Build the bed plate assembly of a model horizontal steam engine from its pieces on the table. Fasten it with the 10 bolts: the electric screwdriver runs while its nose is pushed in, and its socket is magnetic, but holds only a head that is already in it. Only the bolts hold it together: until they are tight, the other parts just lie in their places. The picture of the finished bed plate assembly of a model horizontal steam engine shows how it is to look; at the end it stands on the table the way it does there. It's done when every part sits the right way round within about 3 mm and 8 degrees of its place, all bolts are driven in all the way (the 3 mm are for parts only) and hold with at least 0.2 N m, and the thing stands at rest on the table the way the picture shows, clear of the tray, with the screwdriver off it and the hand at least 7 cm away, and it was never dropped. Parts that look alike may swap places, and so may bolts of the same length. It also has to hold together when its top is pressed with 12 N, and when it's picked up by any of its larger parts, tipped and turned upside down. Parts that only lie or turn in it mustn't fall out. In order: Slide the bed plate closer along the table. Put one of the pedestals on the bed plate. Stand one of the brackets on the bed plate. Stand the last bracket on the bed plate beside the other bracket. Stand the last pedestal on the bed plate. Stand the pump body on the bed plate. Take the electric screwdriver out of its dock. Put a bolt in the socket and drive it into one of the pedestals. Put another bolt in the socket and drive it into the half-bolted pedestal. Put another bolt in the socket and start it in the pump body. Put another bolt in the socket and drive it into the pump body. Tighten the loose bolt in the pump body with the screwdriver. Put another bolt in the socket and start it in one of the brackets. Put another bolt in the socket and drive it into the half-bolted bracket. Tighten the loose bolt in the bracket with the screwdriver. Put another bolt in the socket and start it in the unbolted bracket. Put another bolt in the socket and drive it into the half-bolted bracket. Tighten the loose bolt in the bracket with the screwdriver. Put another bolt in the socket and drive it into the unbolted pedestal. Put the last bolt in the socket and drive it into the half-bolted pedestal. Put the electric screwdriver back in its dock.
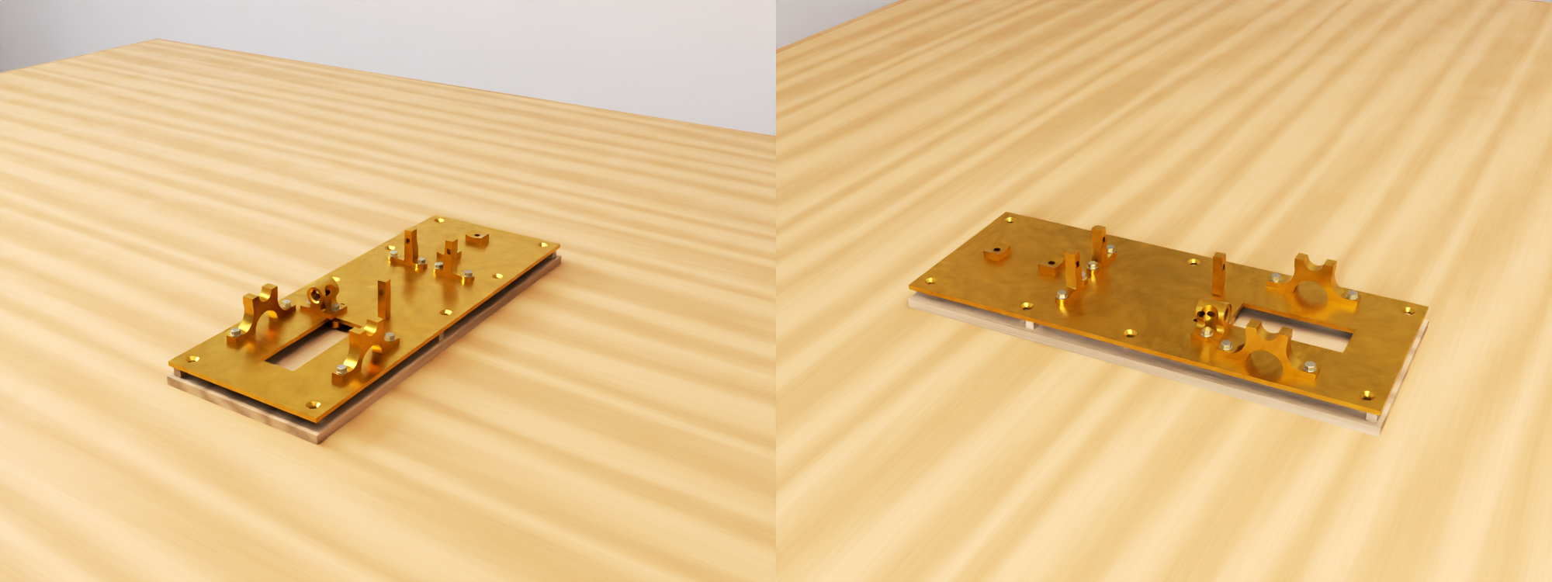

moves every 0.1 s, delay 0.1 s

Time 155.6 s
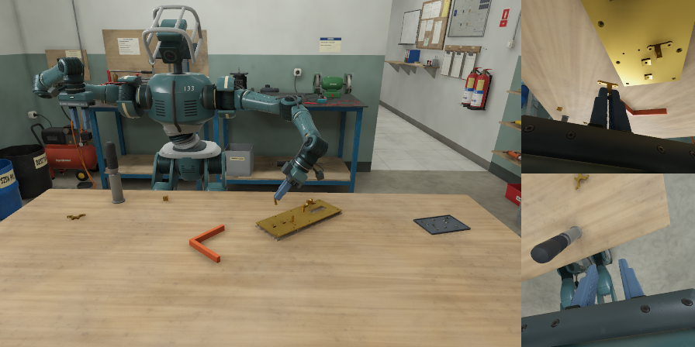C521 R335578562500600498402500520032e280546611 L514626515440579488518499402005e532565594

L514505492497473508500
L512506493497476507500
L509512495498482505500
L506515496499488503500
L503516498499494501500
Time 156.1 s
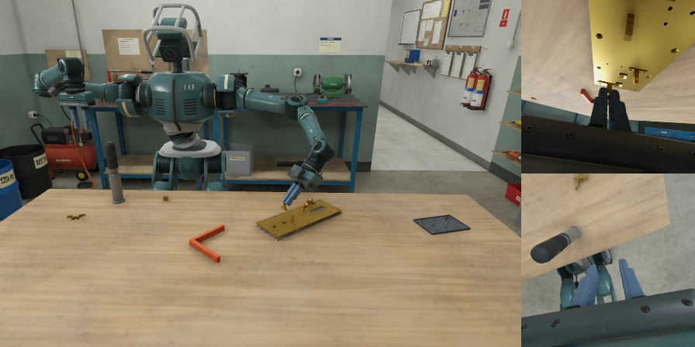C521 R335578562500600498402500520032e280545611 L520631511443571459558500419005e536566602

L501514499
L501508500
hold
hold
hold
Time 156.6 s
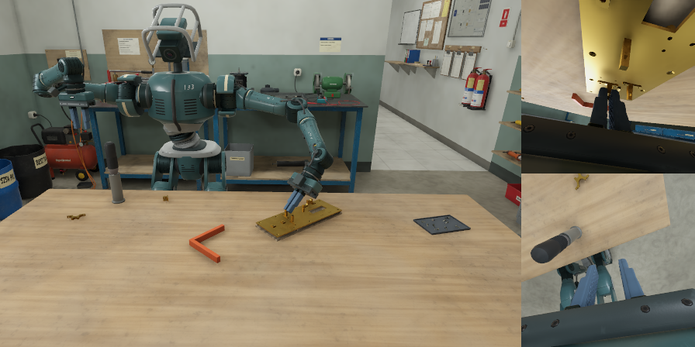C521 R335578562500600498402500520032e280545611 L521635511444570457561500421005e536568602

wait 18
L500502500
L499505500501500499500
L499505500
L500504499
hold
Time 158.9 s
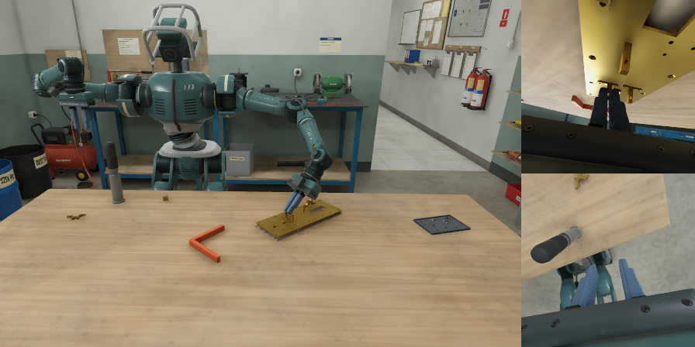C521 R335578562500600498402500520032e280545611 L521637511444571457561500421005e535568601

hold
hold
hold
hold
hold
hold
hold
hold
hold
hold
hold
hold
hold
hold
hold
hold
L499501500
hold
hold
L499501500
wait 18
L499501500500501500514
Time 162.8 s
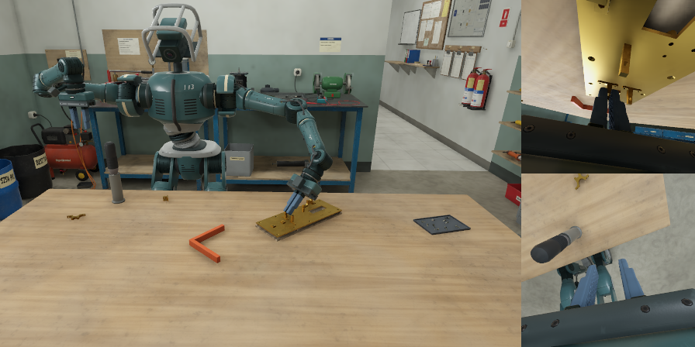C521 R335578562500600498402500520032e280545611 L521637511445571457561499421005e535569601

L499501500500501500509
hold
L503495502
L508489505
L512485508
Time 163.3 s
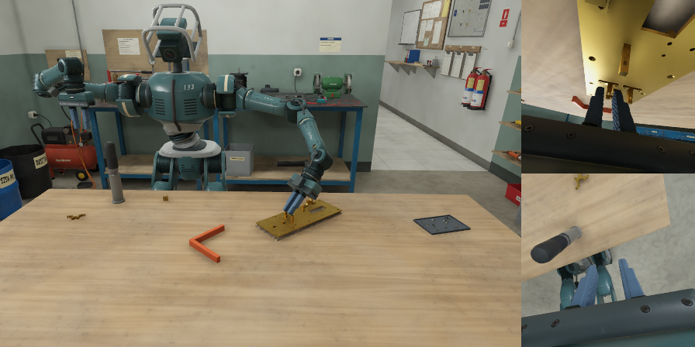C521 R335578562500600498402500520032e280545611 L522635512444571457560499420014e536568602

L513484510
L512485508
L509488506
L505492504
L502496502
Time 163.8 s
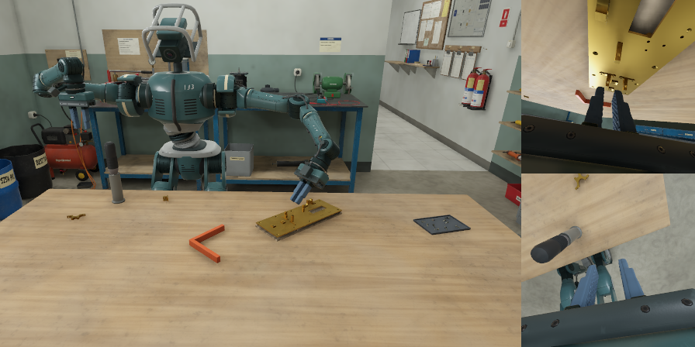C521 R335578562500600498402500520032e280545611 L528628516444571457560499420014e538565607

hold
hold
hold
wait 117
R500502497500503500500
R500505494500508500500
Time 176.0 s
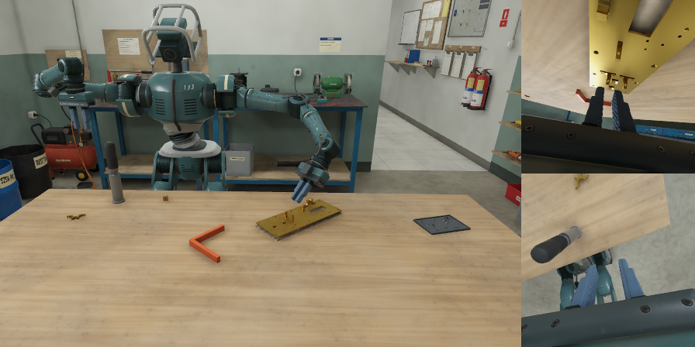C521 R335578562500600498402500520032e280545611 L528628516444571457560499420014e538565607

R501509490500513500500
R502512488500518500500
R503516484500523500500
R503519480500527500500
R503520480500528500500
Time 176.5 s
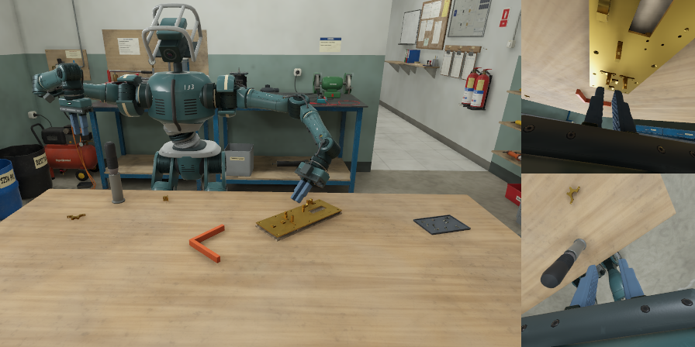C521 R335585555500600499414500551032e281545606 L528628516444571457560499420014e538565607

R502521481499529500506
R502521480499530500500
R501520480500530500500
R501520480500530500500
R501520480499530500500e507500489
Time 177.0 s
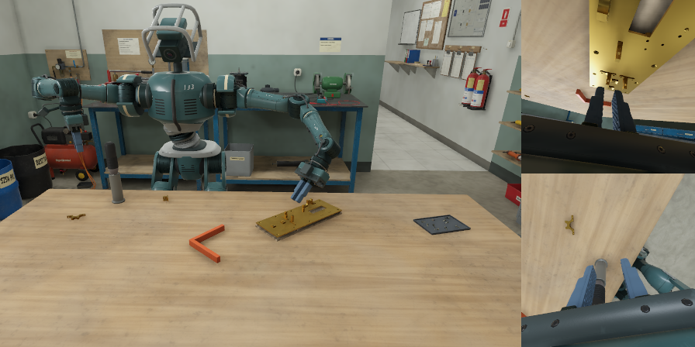C521 R336596544499600500455500590038e285547599 L528628516444571457560499420014e538565607

R501520480499530500500
R502519479499530500500 L500500500
R504521478500530500500
R504523479500529500500
R503523480499529500500
